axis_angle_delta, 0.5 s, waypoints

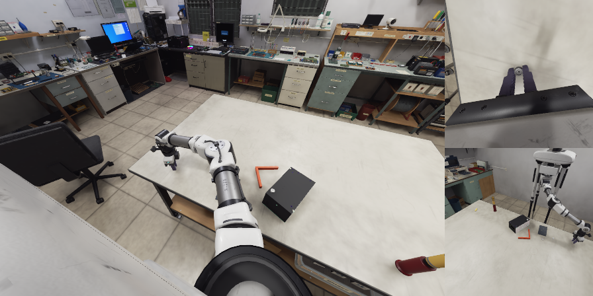R 621 522 12, 0 0 -100, 87 50 0, 17. Base. Head 25 45. Camera 243 35 712, 64 30 -70, 43 -90 0

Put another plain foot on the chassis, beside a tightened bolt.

position: 0.3 -1.0 2.4; rotation: -0.42 -0.41 -0.81 0.4; gripper: 1.0
base: 0.0 0.0 0.0
head: -0.1 0.0
